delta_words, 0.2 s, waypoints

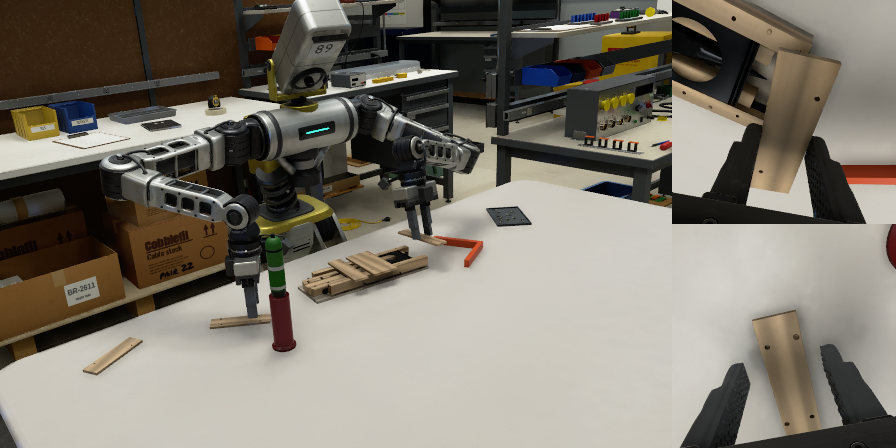R -215 599 1186, 0 100 -1, 8 -1 -100, 55. L 176 556 1439, 12 97 -22, 74 6 67, 34. Base. Camera 1398, -2 34 94, 100 7 0

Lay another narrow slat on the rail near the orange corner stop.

R right 0 L left 47 up 1 near 18 tipaway 1 cw 8 tipright 2 close 33 B500500500
